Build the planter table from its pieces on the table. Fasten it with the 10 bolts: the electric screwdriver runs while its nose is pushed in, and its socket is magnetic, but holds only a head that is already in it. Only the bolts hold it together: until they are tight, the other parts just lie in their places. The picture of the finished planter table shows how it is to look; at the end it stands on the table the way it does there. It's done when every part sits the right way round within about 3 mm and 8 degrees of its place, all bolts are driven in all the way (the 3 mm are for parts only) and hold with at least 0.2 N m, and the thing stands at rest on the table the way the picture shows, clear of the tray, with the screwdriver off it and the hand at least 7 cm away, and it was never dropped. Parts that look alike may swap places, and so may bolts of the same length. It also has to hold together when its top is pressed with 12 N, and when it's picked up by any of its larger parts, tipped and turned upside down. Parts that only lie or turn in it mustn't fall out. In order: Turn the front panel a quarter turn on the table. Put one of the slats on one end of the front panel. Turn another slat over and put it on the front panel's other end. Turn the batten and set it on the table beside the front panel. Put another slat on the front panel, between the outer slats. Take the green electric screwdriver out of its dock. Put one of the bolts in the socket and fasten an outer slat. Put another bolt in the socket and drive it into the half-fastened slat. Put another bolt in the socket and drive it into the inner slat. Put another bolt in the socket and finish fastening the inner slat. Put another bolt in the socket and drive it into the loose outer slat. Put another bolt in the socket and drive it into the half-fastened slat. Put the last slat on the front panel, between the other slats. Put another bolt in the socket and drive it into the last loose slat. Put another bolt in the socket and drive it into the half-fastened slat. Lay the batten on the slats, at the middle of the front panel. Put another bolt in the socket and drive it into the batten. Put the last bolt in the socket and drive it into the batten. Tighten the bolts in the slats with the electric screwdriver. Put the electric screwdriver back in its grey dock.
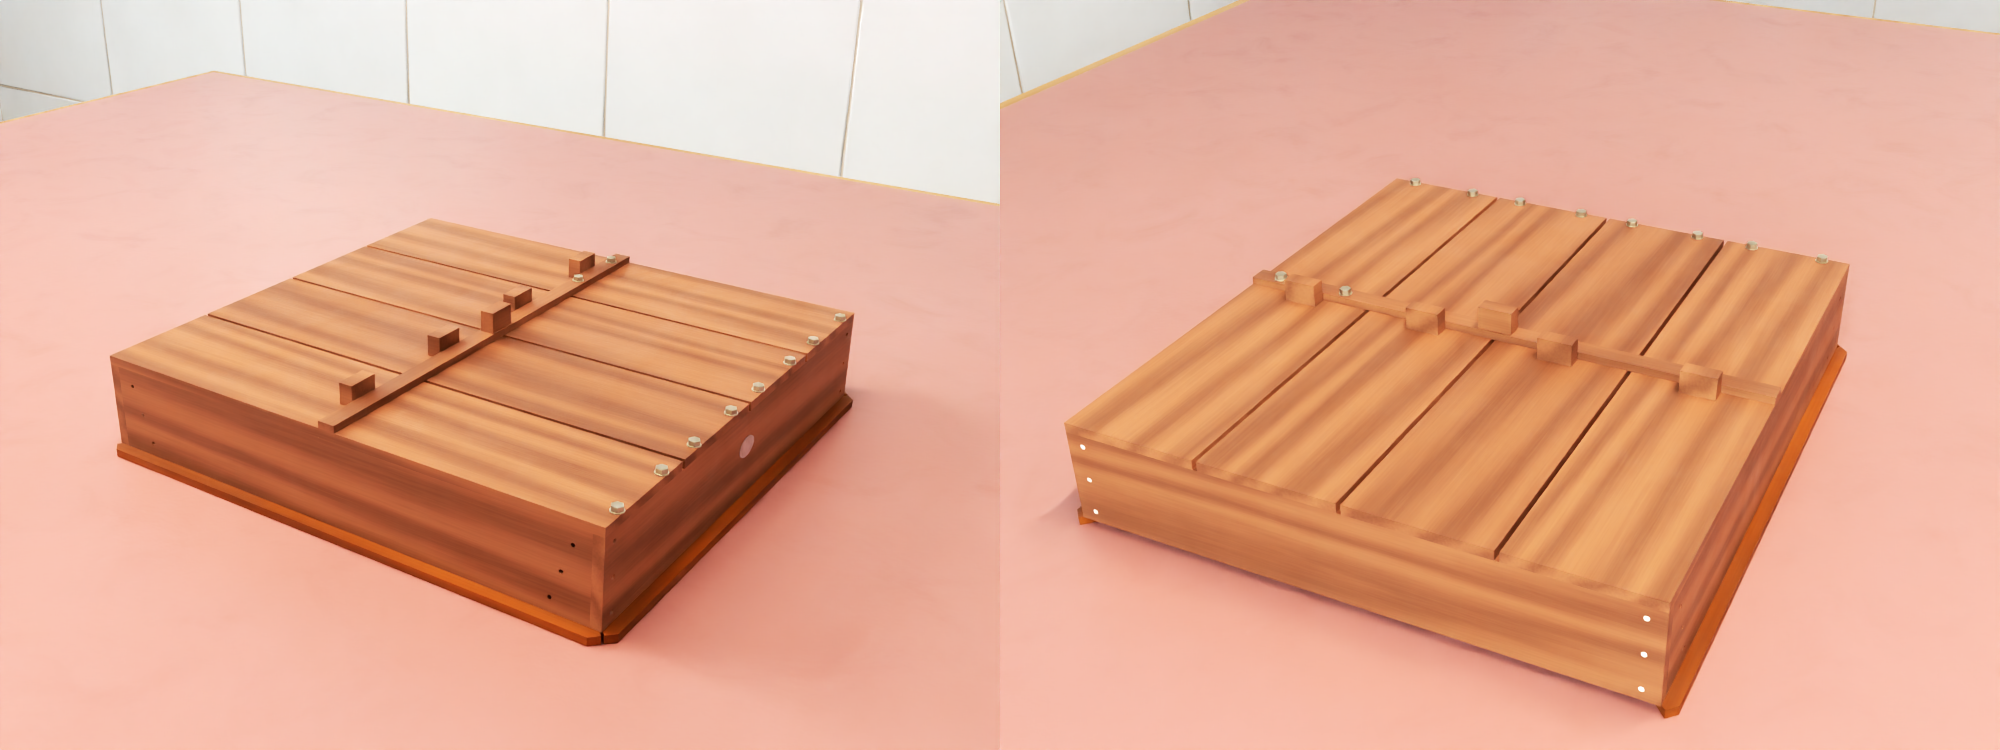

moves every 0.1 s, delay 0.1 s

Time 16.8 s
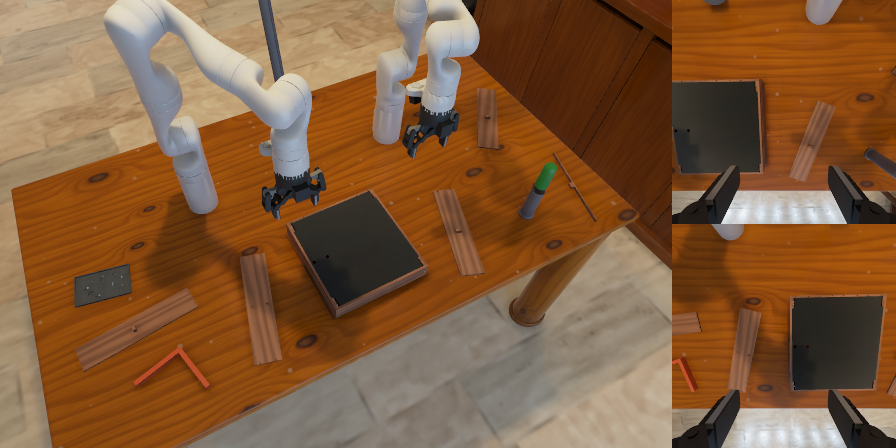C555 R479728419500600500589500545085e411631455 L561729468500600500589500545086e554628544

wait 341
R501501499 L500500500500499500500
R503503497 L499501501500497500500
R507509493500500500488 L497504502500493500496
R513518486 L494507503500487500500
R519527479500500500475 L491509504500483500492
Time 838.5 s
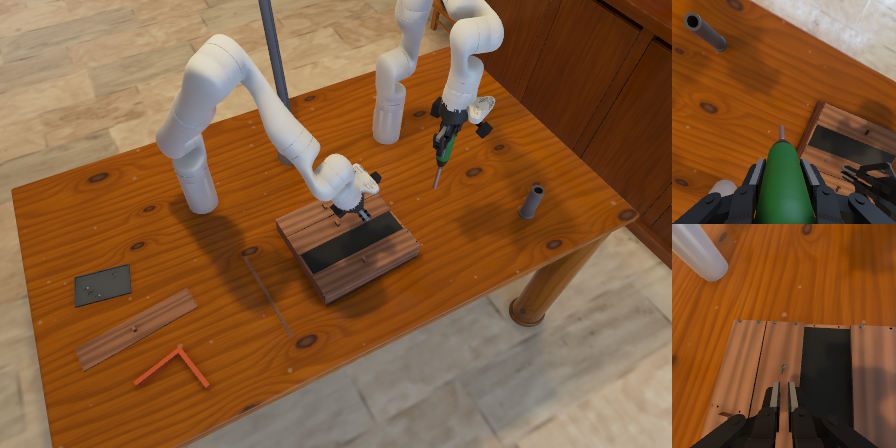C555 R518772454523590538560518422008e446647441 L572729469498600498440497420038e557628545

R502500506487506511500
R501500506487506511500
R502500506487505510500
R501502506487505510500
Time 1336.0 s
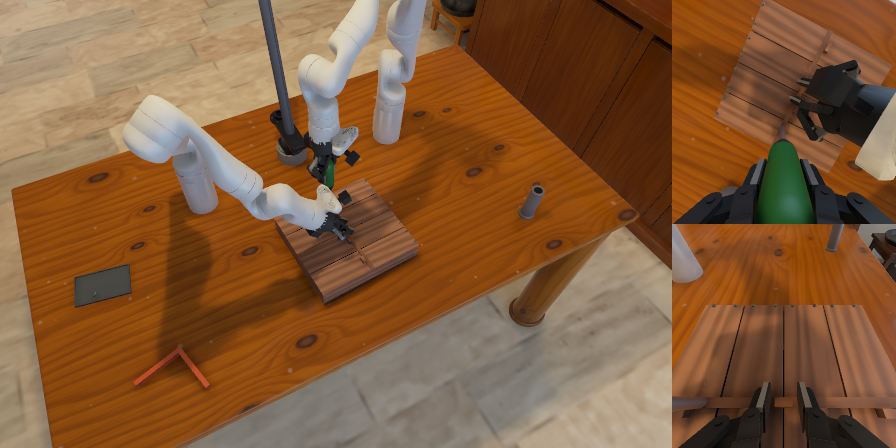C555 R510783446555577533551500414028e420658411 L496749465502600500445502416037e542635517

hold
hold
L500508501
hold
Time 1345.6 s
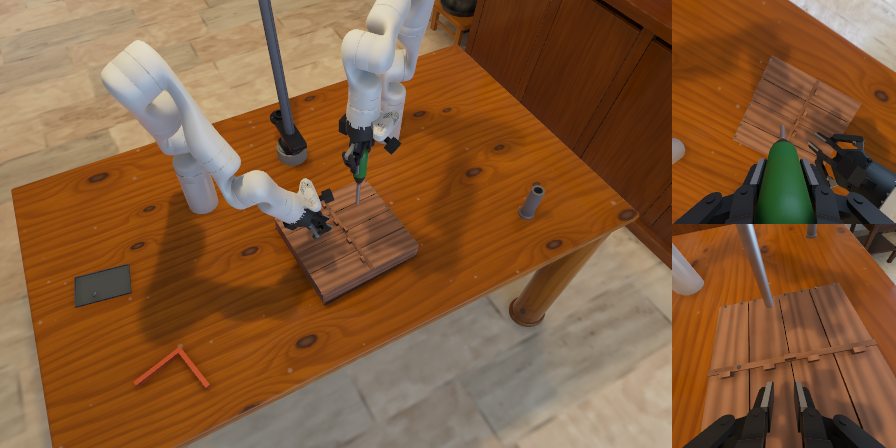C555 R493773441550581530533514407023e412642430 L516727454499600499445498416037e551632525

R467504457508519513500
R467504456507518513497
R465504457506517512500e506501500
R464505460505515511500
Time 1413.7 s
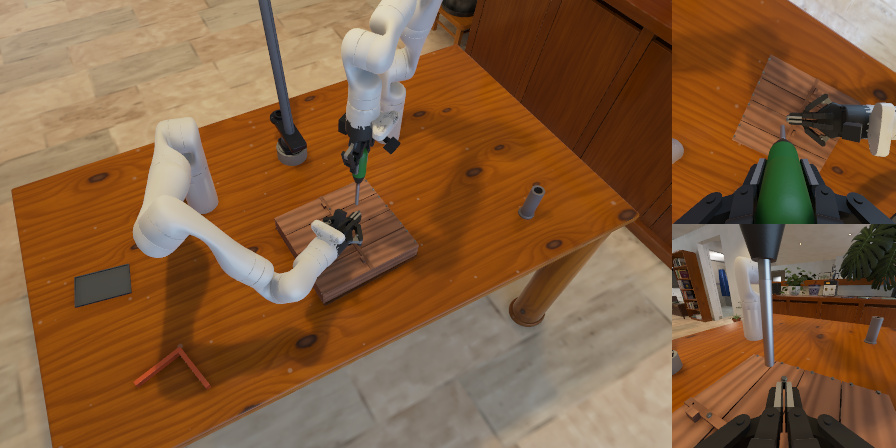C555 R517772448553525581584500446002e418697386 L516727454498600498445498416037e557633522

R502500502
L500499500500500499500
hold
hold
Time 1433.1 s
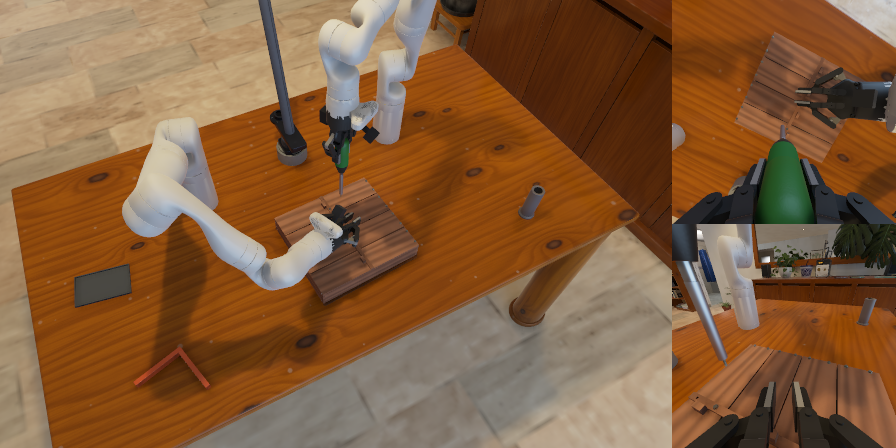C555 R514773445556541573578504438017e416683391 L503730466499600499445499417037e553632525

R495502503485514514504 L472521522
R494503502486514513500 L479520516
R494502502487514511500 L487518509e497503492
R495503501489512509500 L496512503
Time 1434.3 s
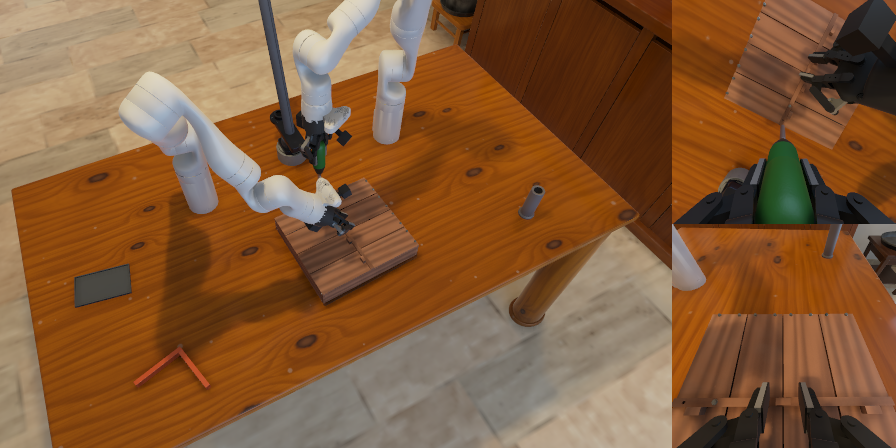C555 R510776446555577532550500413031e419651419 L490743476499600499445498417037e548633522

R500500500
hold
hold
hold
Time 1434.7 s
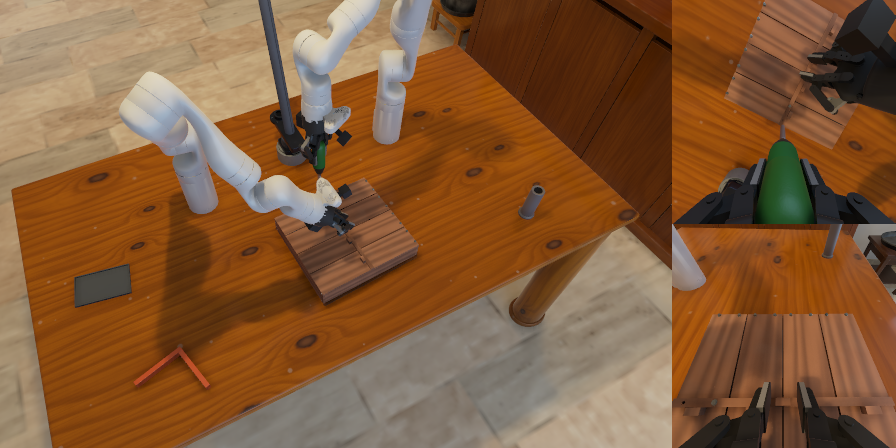C555 R510776446555577532550500413028e419651419 L490743476499600499445498417037e548633522

hold
hold
hold
hold
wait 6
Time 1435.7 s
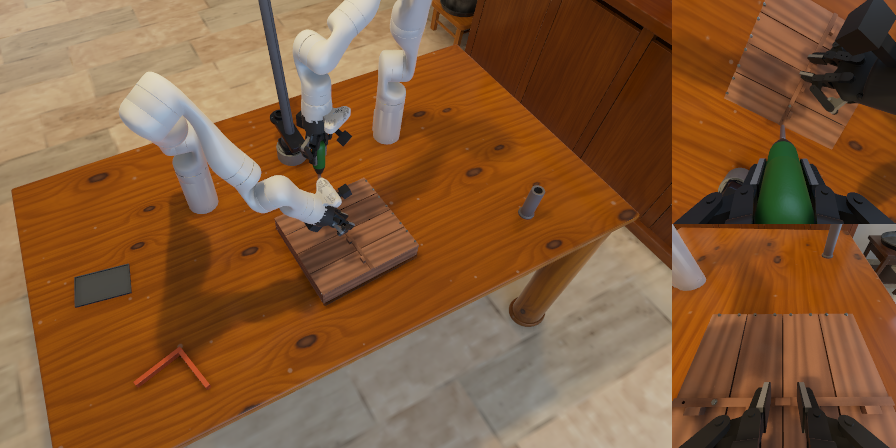C555 R510776446555577532550500413028e419651419 L490743476499600499445498417037e548633522

hold
hold
hold
hold
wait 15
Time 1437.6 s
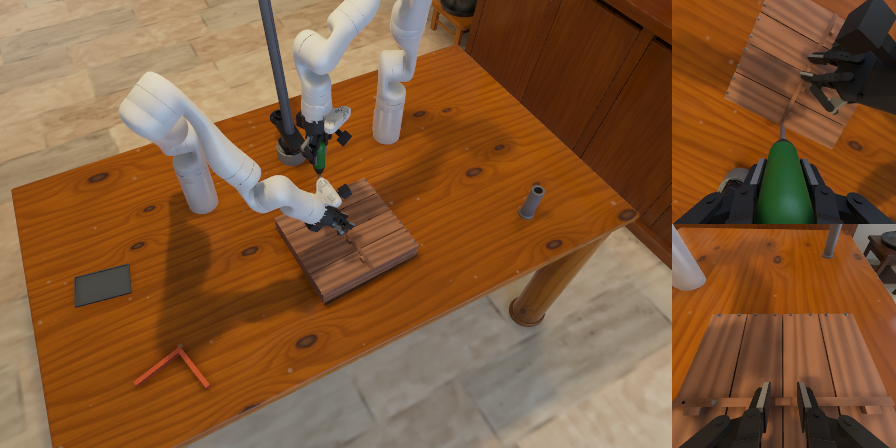C555 R510776446555577532550500413028e419651419 L490743476499600499445498417037e548633522

hold
hold
hold
hold
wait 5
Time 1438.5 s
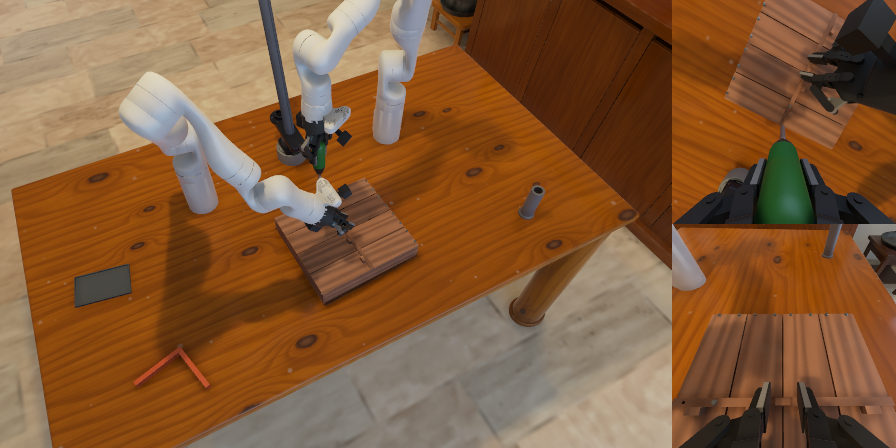C555 R510776446555577532550500413028e419651419 L490743476499600499445498417037e548633522

hold
hold
hold
hold
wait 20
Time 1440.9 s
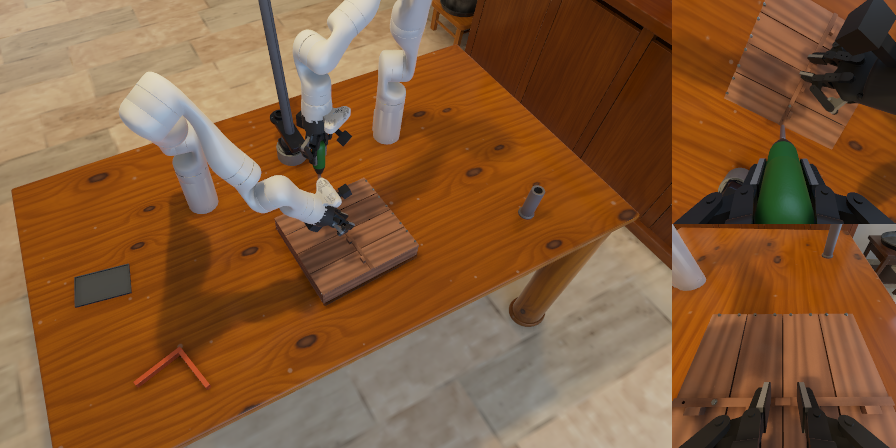C555 R510776446555577532550500413028e419651419 L490743476499600499445498417037e548633522

hold
hold
hold
hold
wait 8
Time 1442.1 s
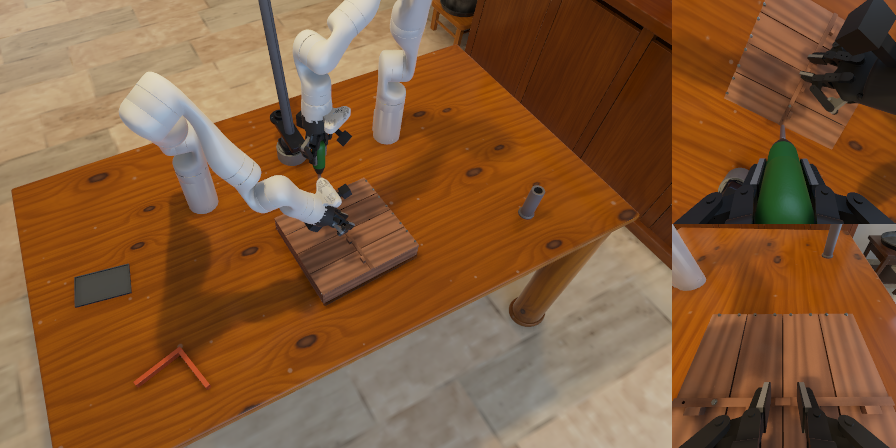C555 R510776446555577532550500413028e419651419 L490743476499600499445498417037e548633522

hold
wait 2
R500501500 L501499500
R500503501 L503500498
R500506501 L505502497
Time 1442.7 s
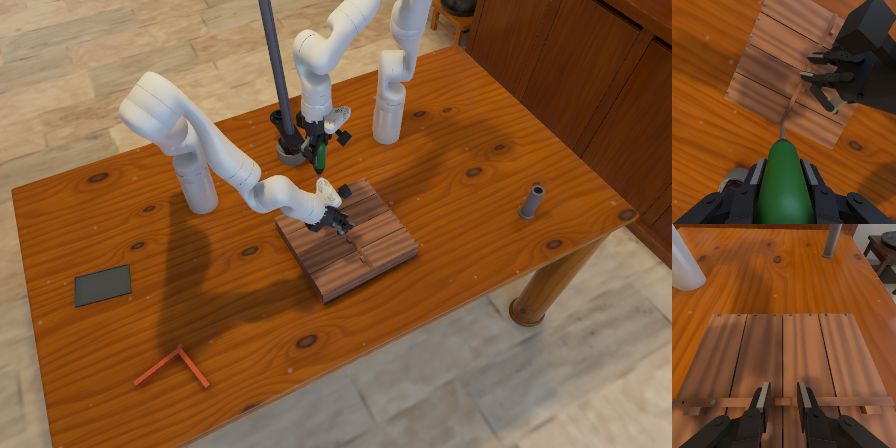C555 R510776446555577532550500413028e419651418 L490743476499600499445498417037e548633522

R500510501 L505503496
R499512500 L504503497
R499511501 L502501497
R500508500 L501501499
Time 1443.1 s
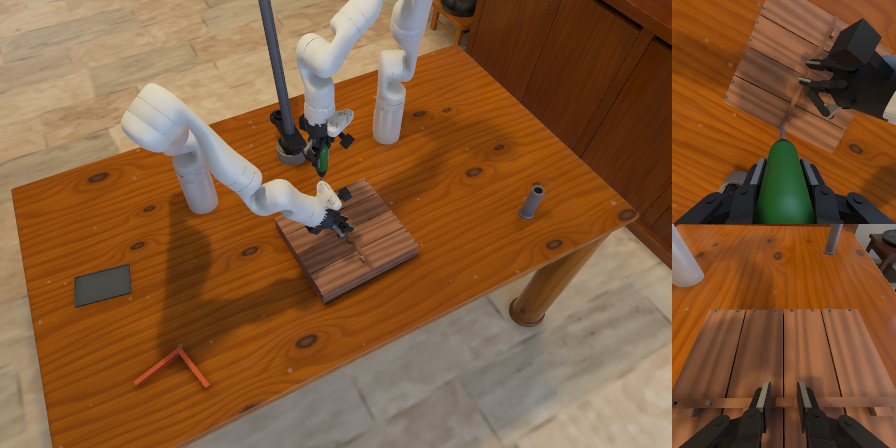C555 R510780447555577532550500414028e420655414 L492744474499600499445498417037e548633521

R500505500
L500501500
R500501500 L500501500
L500502500
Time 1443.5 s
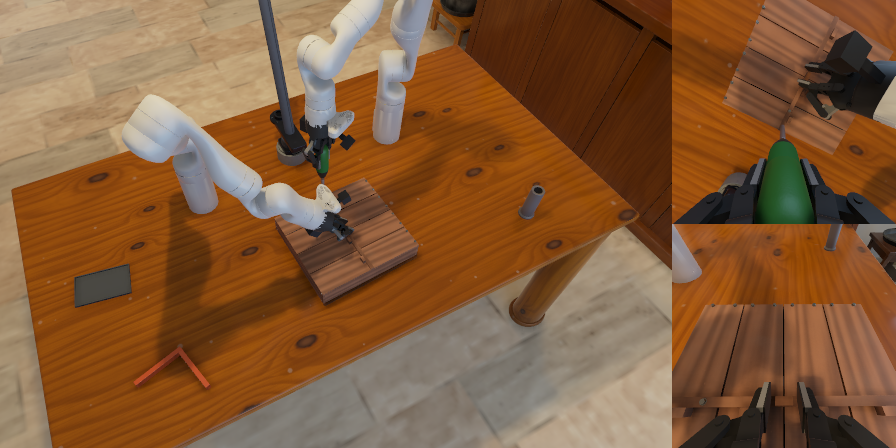C555 R509783446555577532550500413028e420658411 L492745474499600499445498417037e548633521

L500502500
hold
L500499500499500500500
hold
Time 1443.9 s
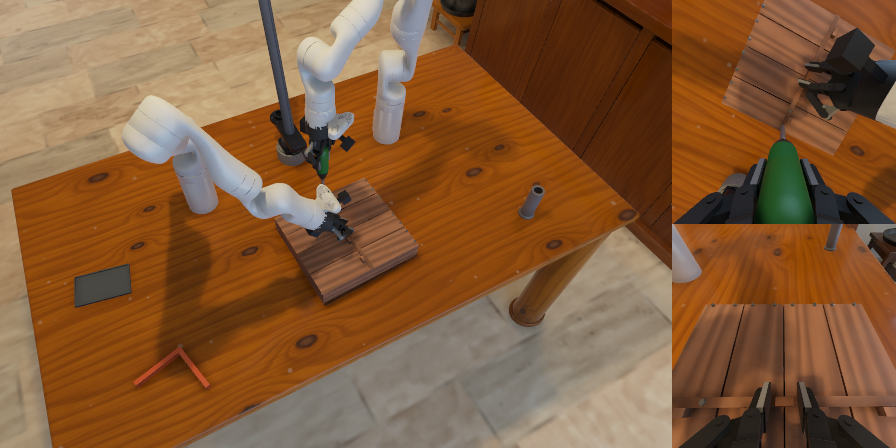C555 R509783447555577532550500413028e420658411 L492746474499600499445499417037e548633520

hold
hold
hold
hold
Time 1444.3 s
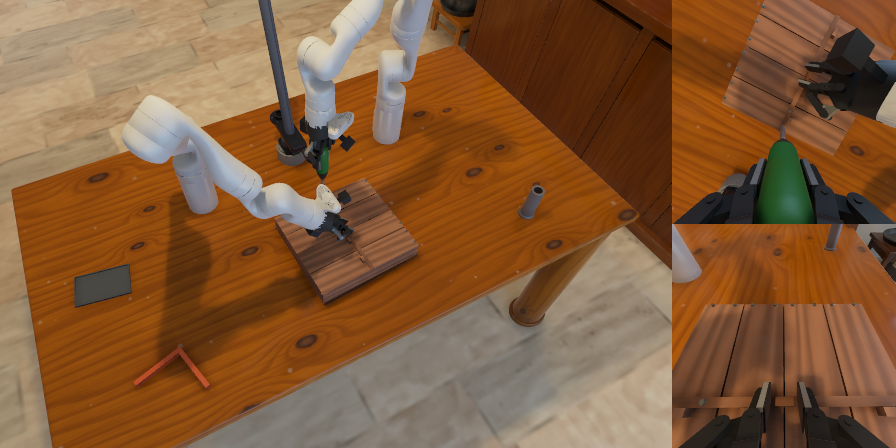C555 R509783447555577532550500413028e420658411 L492746474499600499445498417037e548633521

hold
hold
hold
hold
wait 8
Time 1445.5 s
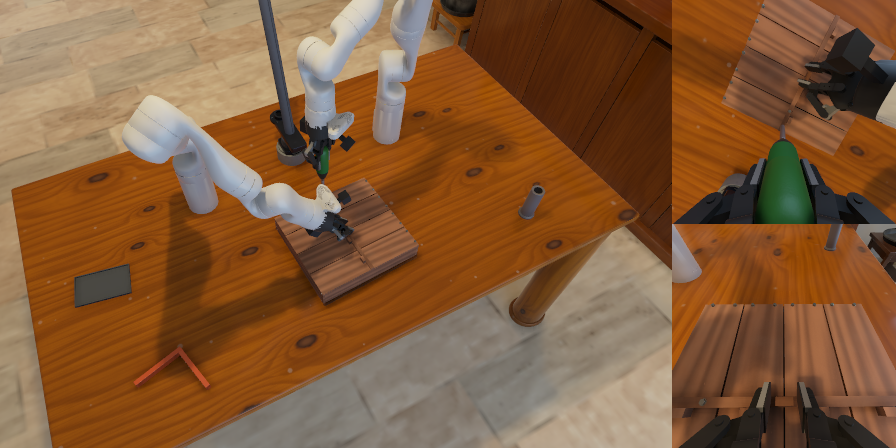C555 R510783447555577532550500413028e420658411 L492746474499600499445498417037e548633521

hold
hold
hold
hold
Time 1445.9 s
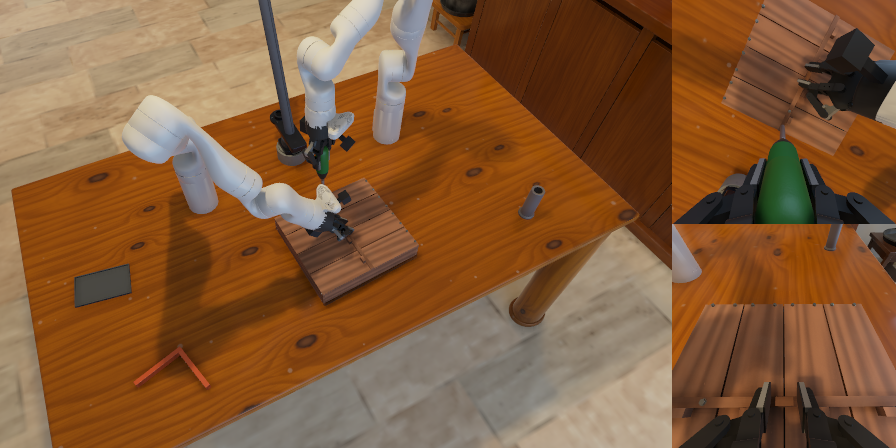C555 R509783447555577532550500413028e420658411 L492746474499600499445498417037e548633521

hold
hold
hold
hold
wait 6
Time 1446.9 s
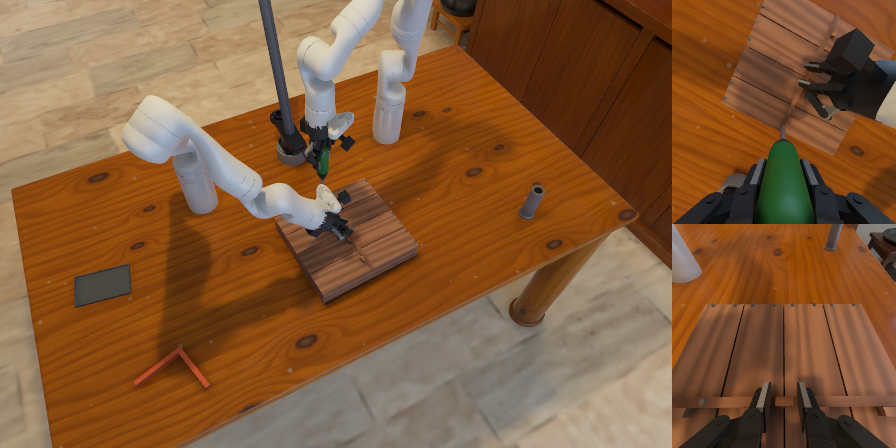C555 R509783447555577532550500413028e420658411 L492746474499600499445498417037e548633521

hold
hold
hold
hold
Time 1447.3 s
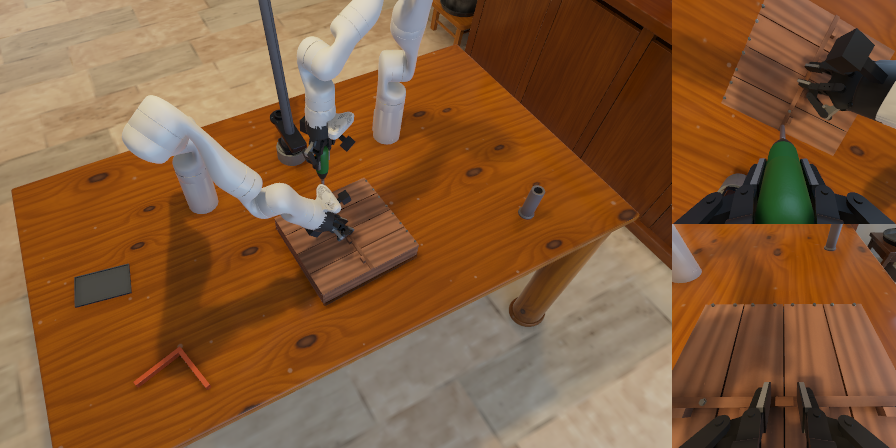C555 R510783447555577532550500413028e420658411 L492746474499600499445498417037e548633521

hold
hold
hold
hold
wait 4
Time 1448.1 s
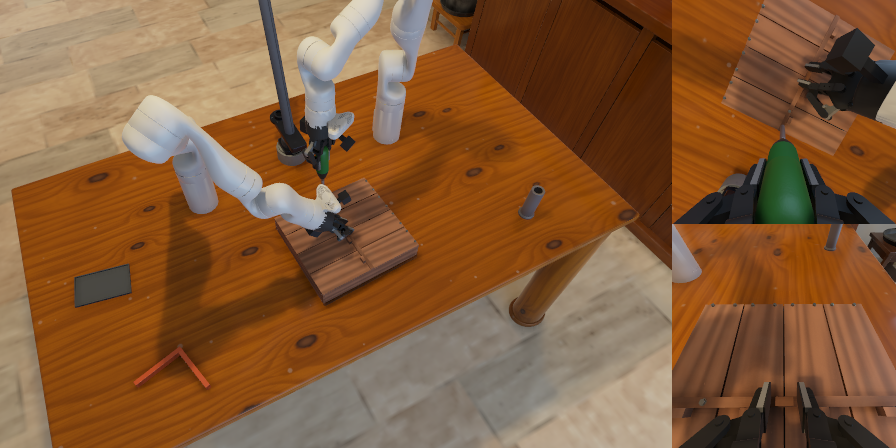C555 R509783447555577532550500413028e420658411 L492746474499600499445498417037e548633521

hold
hold
hold
hold
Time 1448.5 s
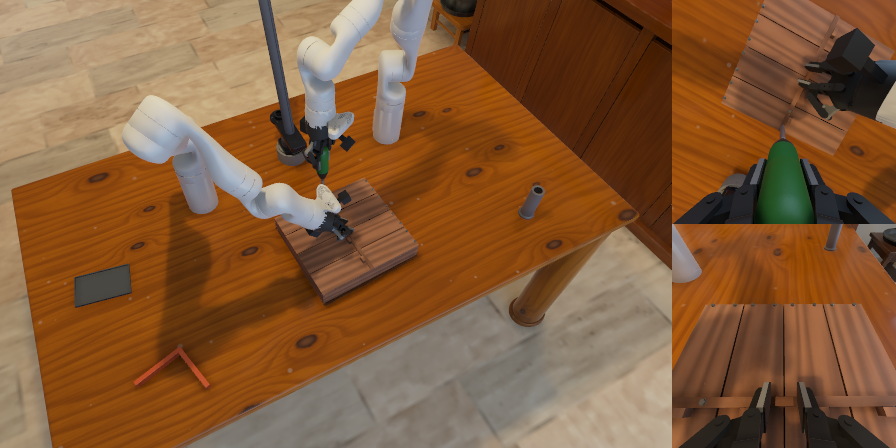C555 R510783447555577532550500413028e420658411 L492746474499600499445498417037e548633521

hold
hold
hold
hold
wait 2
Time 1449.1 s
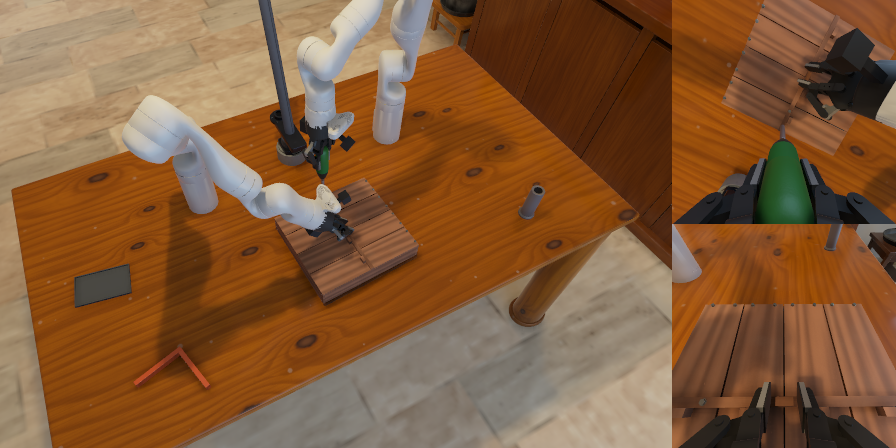C555 R510783447555577532550500413028e420658411 L492746474499600499445498417037e548633521

hold
hold
hold
hold
hold
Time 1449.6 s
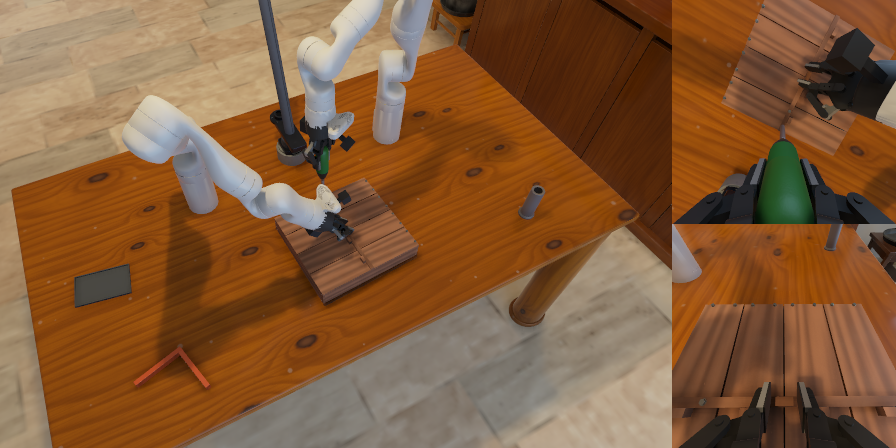C555 R510783447555577532550500413028e420658411 L492746474499600499445498417037e548633521

hold
hold
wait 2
L499500499
L497502498500500498500
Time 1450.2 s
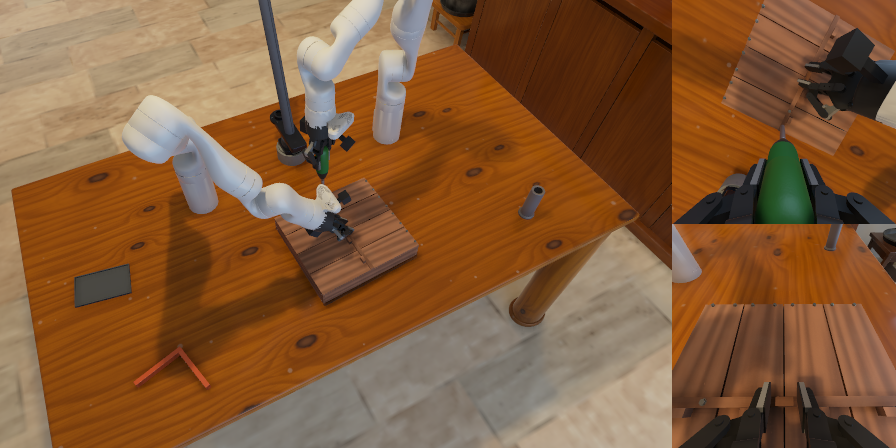C555 R509783447555577532550500413028e420658411 L492746474499600499445498417037e548633521

L496503497501500497500
L497503498
L499504499
L500508500
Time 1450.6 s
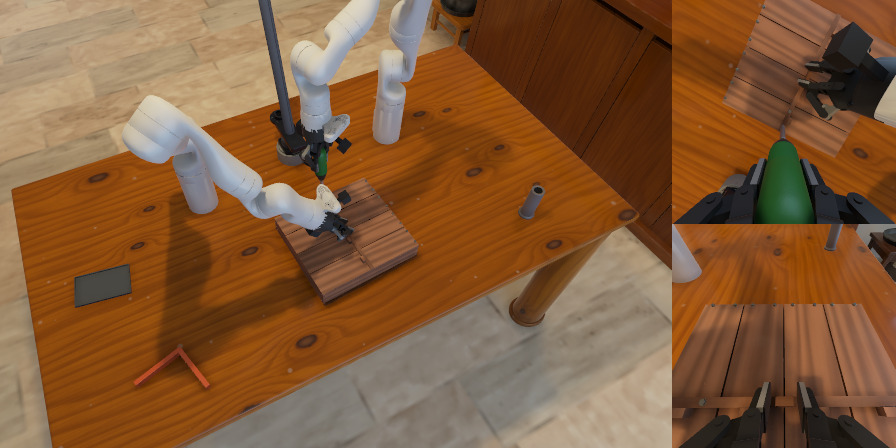C555 R510783447555577532550500413028e420658411 L491747473502600501445502416037e546635517

L500509500
L500508500
hold
hold
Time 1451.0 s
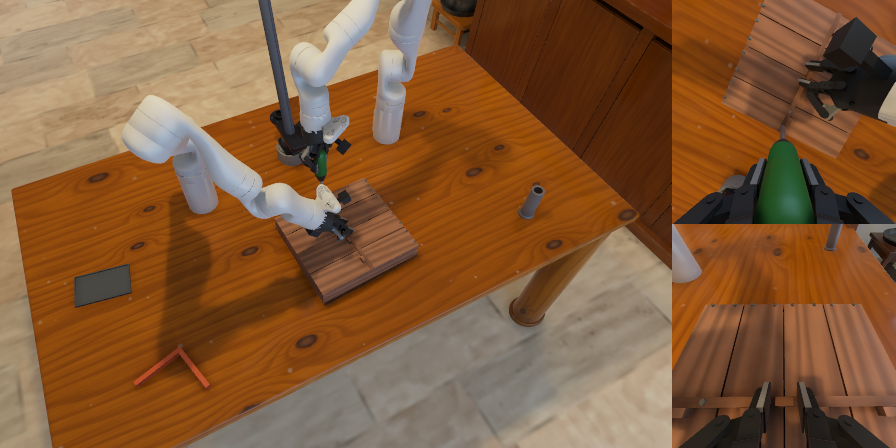C555 R509783447555577532550500413028e420658411 L491748473503600501445502417037e546635516

hold
hold
hold
L501508500
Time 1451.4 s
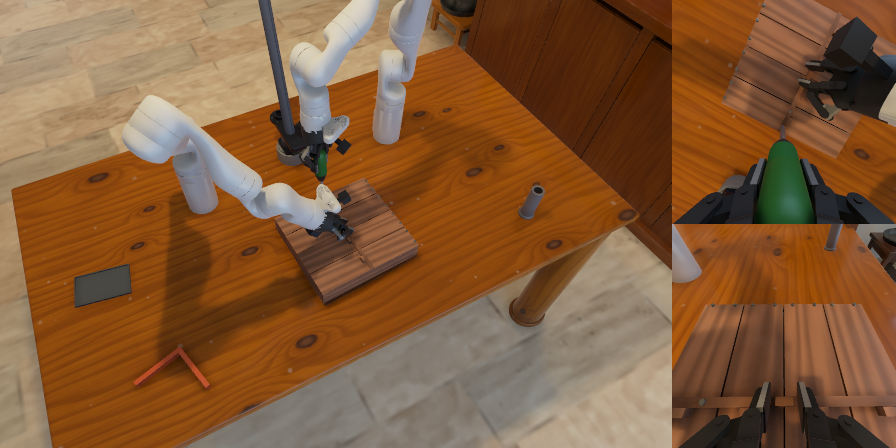C555 R510783447555577532550500413028e420658411 L491748473503600501445502417037e546635516

hold
hold
hold
hold
